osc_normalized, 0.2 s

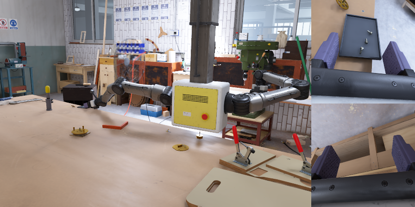R 468 -262 171, -8 3 -100, -34 -94 0, 93. L 153 1031 35, 9 95 -31, 100 -9 0, 78. Base. Camera -1530 -544 557, 85 47 -22, 49 -87 1

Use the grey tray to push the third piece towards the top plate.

[0.000, 0.000, 0.000, 0.000, 0.000, 0.000, -0.97, 0.018, 0.011, -0.006, 0.001, 0.000, 0.009, -0.44, 0.000, 0.000, 0.000]
